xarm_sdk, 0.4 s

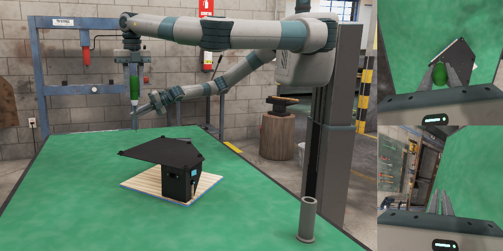R 838 -198 167, 88 22 -41, -35 -25 -90, 8. L 761 220 334, 0 0 -100, -91 -42 0, 36. Base. Camera 579 1355 486, -2 -97 -24, -100 2 0
right.set_servo_cartesian([837.7, -198.3, 167.0, -114.5, -8.3, -72.0])
right.set_gripper_position(51)
left.set_servo_cartesian([761.3, 219.6, 333.8, -179.9, -0.1, -65.3])
left.set_gripper_position(241)
base.move(0.0, 0.0, 0.0)

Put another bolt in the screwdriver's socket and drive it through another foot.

right.set_servo_cartesian([824.1, -219.9, 137.9, -126.4, 2.7, -83.4])
right.set_gripper_position(59)
left.set_servo_cartesian([788.0, 262.0, 322.7, -179.8, 0.0, -71.3])
left.set_gripper_position(175)
base.move(0.0, 0.1, 0.0)
